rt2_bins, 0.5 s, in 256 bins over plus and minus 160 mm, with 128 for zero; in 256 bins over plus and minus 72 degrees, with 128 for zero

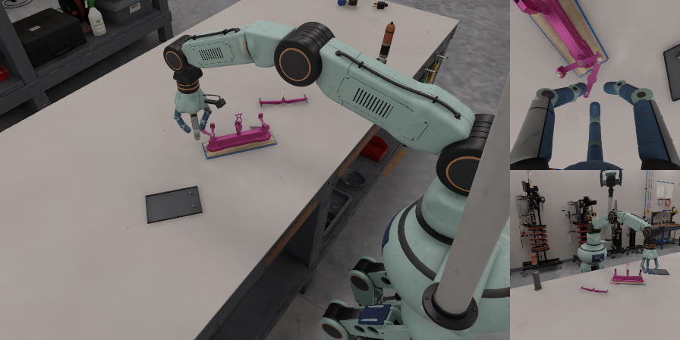R 662 64 86, -1 0 -100, 14 99 0, 31, tips 0 -22 146, 21 12 146, -20 12 146. Base. Camera -14 649 836, 42 -54 -73, -79 -61 -1

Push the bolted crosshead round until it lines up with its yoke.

0 128 128 128 128 128 128 227 128 128 128 128 128 128 128 128 128 128 128 128
